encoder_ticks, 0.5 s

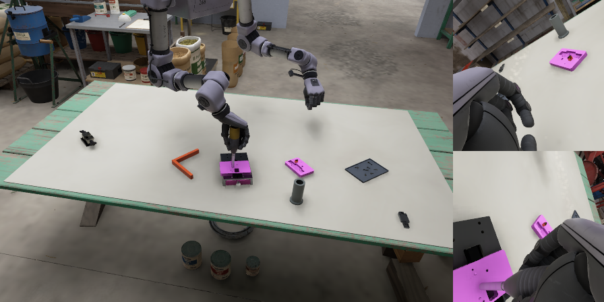R joints -13 -1 117 22 -81 -78, 373 -218 148, 25 -23 -94, 31 94 -15, 22, tips 15 27 124, 22 65 126, 5 63 125, -12 57 122, -31 59 109. L joints -11 19 104 49 -56 -45, 420 270 122, 13 -12 -98, -75 64 -17, 1, tips 15 -35 108, 22 -58 110, 5 -44 74, -11 -40 66, -27 -38 59. Torso joints 605. Base. Camera 986 -1000 827, -52 63 -58, 76 65 1
1905,2033,3384,2295,1122,1158,22,15,27,124,22,65,126,5,63,125,-12,57,122,-31,59,109,1928,2259,3232,2611,1410,1539,1,15,-35,108,22,-58,110,5,-44,74,-11,-40,66,-27,-38,59,605,0,0,2048

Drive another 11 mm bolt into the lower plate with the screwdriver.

1904,2034,3379,2296,1124,1164,7,21,65,108,20,39,115,4,54,121,-12,57,122,-31,59,109,1927,2260,3233,2611,1411,1539,1,15,-35,108,21,-58,109,5,-44,74,-11,-40,66,-27,-38,59,605,0,0,2048
